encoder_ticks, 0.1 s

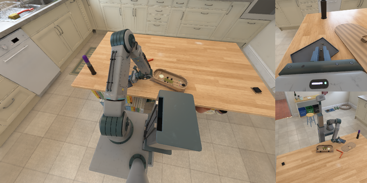R joints 84 53 -26 113 78 87 12, 140 -434 17, 90 2 -44, 2 -100 0, 14. Torso joints 431. Base. Head -80 58. Camera -65 82 667, 9 -52 -85, -99 -17 0
3009,2654,1755,3334,2937,3040,2188,14,431,0,0,2048,1137,2709

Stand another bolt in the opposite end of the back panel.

3009,2656,1756,3333,2937,3040,2188,0,431,0,0,2048,1138,2709
